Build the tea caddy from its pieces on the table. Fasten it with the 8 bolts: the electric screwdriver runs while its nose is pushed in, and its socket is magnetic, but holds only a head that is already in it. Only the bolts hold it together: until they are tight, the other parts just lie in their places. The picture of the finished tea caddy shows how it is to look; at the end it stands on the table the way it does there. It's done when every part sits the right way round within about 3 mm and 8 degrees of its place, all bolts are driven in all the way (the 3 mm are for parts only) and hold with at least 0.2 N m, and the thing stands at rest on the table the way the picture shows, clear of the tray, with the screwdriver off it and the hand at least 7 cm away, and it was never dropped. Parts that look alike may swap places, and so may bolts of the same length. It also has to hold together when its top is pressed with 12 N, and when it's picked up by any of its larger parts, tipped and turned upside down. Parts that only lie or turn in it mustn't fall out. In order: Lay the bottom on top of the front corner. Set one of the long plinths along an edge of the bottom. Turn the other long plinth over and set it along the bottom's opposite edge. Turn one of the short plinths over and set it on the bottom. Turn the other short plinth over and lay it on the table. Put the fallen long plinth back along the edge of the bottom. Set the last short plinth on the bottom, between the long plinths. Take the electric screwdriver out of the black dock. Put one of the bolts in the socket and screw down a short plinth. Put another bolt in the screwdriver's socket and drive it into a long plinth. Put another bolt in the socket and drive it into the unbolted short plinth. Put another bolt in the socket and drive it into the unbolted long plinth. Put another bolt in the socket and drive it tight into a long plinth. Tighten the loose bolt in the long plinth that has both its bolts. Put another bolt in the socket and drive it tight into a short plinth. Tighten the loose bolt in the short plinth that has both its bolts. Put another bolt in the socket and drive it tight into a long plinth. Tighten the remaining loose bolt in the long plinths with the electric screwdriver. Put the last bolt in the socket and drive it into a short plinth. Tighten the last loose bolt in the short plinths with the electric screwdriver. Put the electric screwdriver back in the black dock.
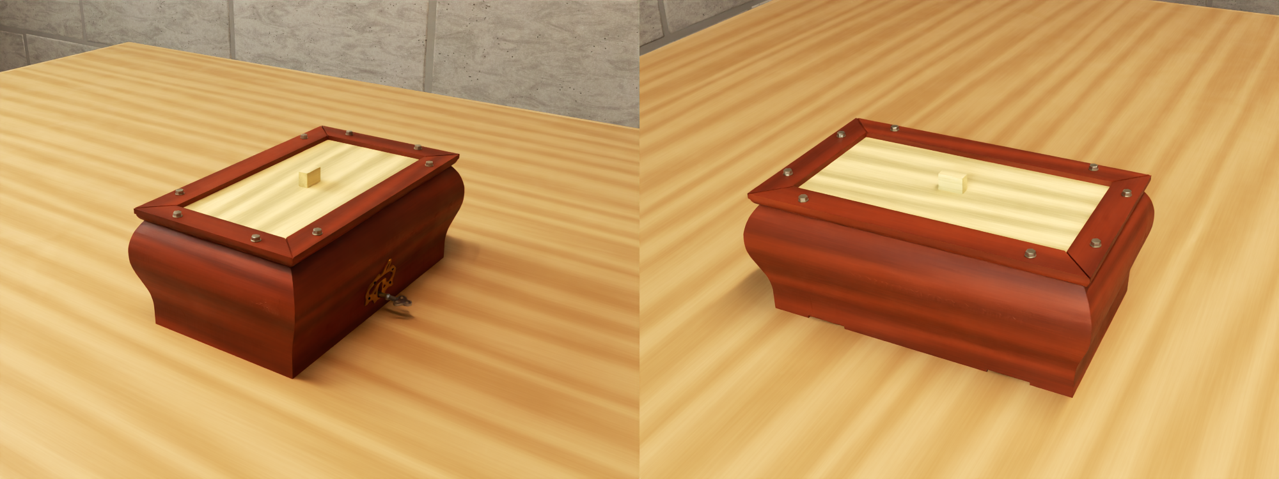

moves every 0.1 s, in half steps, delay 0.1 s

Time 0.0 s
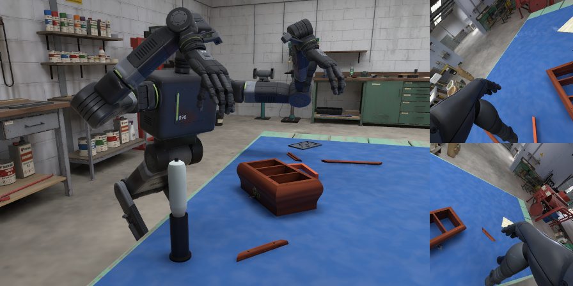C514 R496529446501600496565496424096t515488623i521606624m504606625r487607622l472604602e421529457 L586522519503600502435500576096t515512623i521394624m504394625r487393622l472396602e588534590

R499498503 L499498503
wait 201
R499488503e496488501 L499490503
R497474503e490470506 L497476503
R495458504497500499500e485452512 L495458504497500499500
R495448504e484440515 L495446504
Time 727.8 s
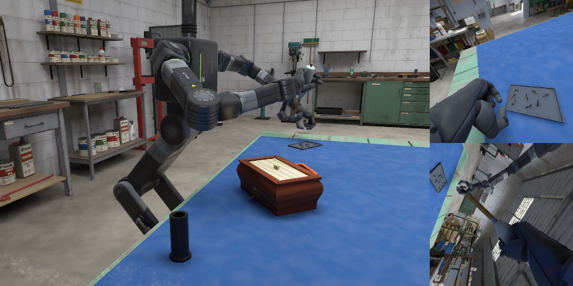C514 R596522548595503530472473592000t518563618i520580626m504544622r488560620l472586610e490535473 L615586658488594469407500536001t518465606i518441607m506457573r490460565l478461559e539505713

L473510440508502499500t500502501m500500502r500500501l500500501e517490489
L471516430510502498500
L470518428510500498500
L470524432510500498500
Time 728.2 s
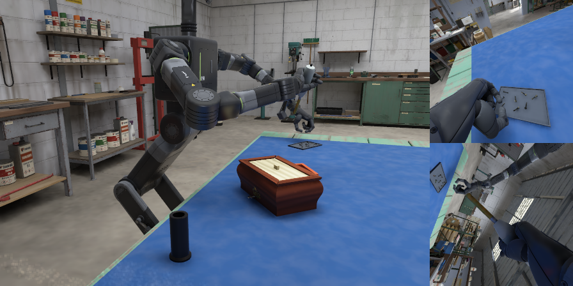C514 R596522548595503530472473592000t518563618i520580626m504544622r488560620l472586610e489535474 L610588647489596474407499537002t518466606i518440608m506457574r490460566l479461559e543504710

Rm501491496 L474522437508500499500
L480520452506500500500
L485514467504500499500
L492508484
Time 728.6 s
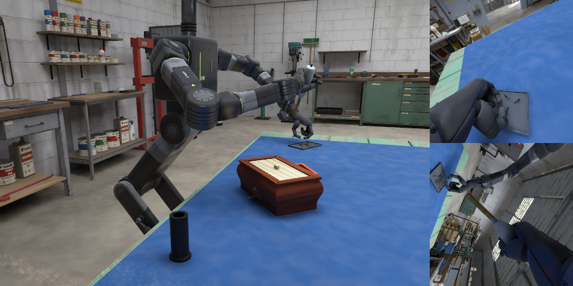C514 R596522548595503530472473592000t518563618i520580626m505545623r488560620l472586610e489535474 L605593635489597480407498537002t518466606i518440608m506457574r490460566l479461559e547507706

hold
hold
L497496499
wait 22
Rm501489494 L499498498
L499500496
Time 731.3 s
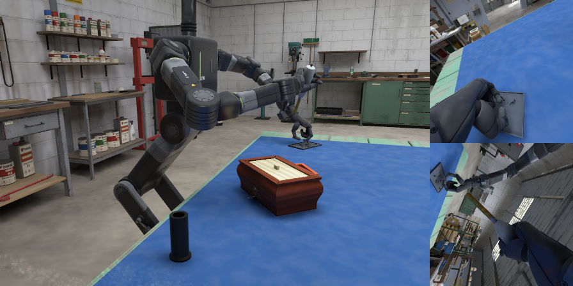C514 R596522548595503530472473592000t518563618i521580626m505545623r488560620l472586610e489535474 L605594634490597480407498537002t518466606i518440608m506457574r490460566l479461559e547508706

L497504493
L496504491
L498504488
L498502488
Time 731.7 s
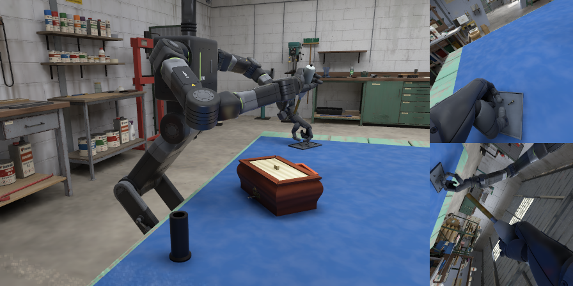C514 R596522548595503530472473592000t518563618i520580626m504544623r488560620l472586610e489535474 L605596633490597480407498537002t518466606i518440608m506457574r490460566l479461559e548509705

L496504489
L496504491
L496506491500502500500
L498504490
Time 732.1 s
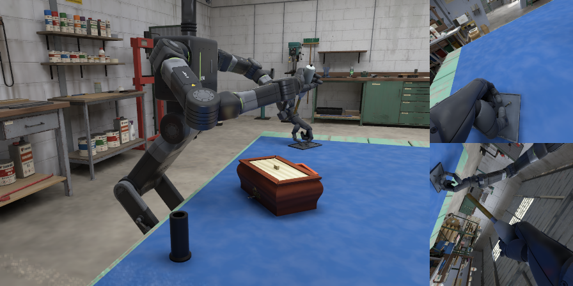C514 R596522548595503530472473592000t518563618i520580626m504544623r488560620l472586610e489535474 L605597631490597480407498537002t518466606i518440608m506457574r490460566l479461559e549510704

L498504490
L497504493
L495504493
L495504491
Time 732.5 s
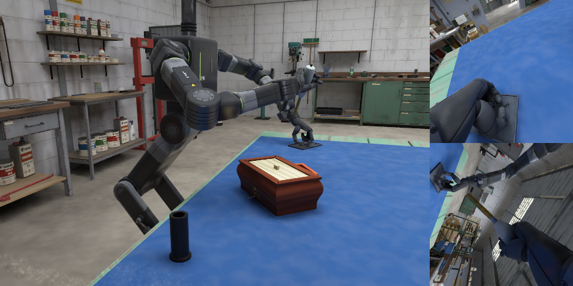C514 R596522548595503530472472592000t518563618i520580626m504544623r488560620l472586610e489534474 L605598629489597480408498538002t518466606i518440608m506457574r490460566l479461559e550511703

L496504491
L497508493
L496510495
L495510498
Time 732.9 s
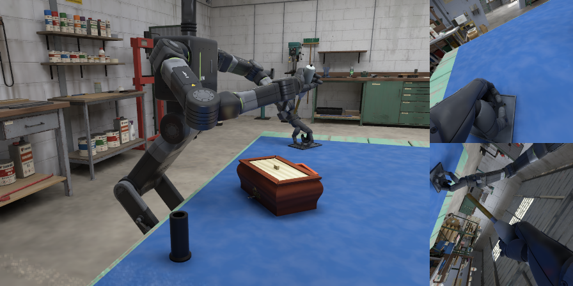C514 R596522548595503530472473592000t518563618i520580626m504544623r488560620l472586610e489535474 L604600628489597480408498538002t518466606i518440608m506457574r490460566l479461559e551513702

L496508500
L497496499
Li500499500
hold
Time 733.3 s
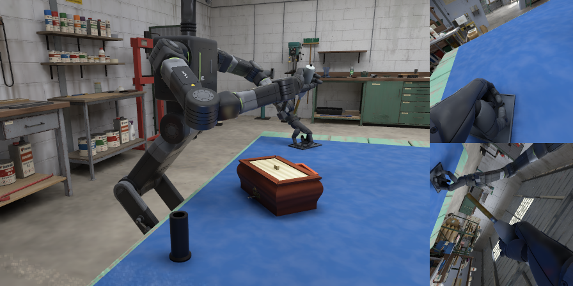C514 R596522548595503530472473592000t518563618i520580626m504544623r488560620l472586610e489535474 L604601627490597480407498538002t518466606i518440608m506457574r490460566l479461559e550513702

hold
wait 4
L497498499t500498500i500502500
L496502500t500498499i500502499m500500499
L496506501t500496498i500504498m500500497r500500497l500500498
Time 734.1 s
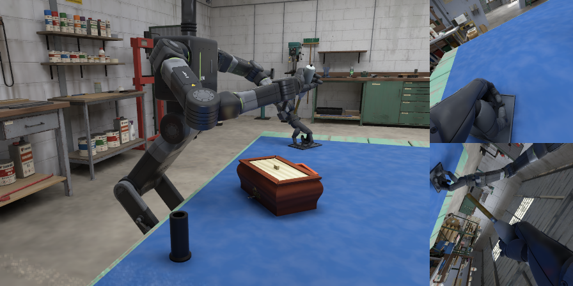C514 R596522548595503530472473592000t518563618i520580626m504544623r488560620l472586610e489534474 L604601627489597480408498538001t518465606i518441608m506457574r490460566l479461559e551513702

L498506501t501495498i501505498l501500497
L497506499t500498499i500502499m500500497r500500497
L497504499t500497499i500502500m500500497r500500497l501499498
L496504500m500500497l501500498
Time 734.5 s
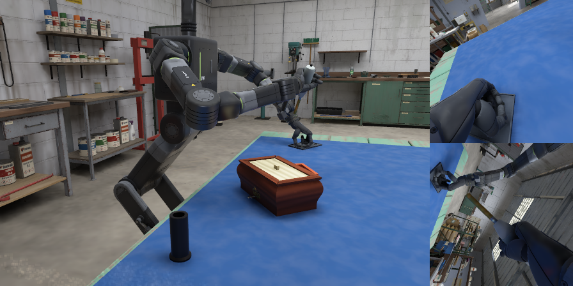C514 R596522548595503530472473592000t518563618i520580626m504544623r488560620l472586610e489534474 L604602627490597480408498538000t518461604i519445605m506457570r490460562l479461556e551514702

Lt500498500m500500497r500500497l500500498
L496506500t500497500i500502500m500500497l500500498
Lm500500497r500499497l500500498
Lm500500497l500499498
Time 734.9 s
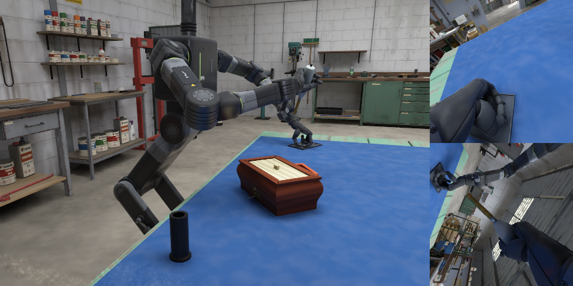C514 R596522548595503530472473592000t518563618i520580626m504544623r488560620l472586610e489535474 L604602627490597480408498538000t518460604i519446605m507456566r490460559l479460554e551514702

Li500503500r500499498l500499498
Lm500499498r500499498
Lt500497499l500499499
Lm500499499r499499499
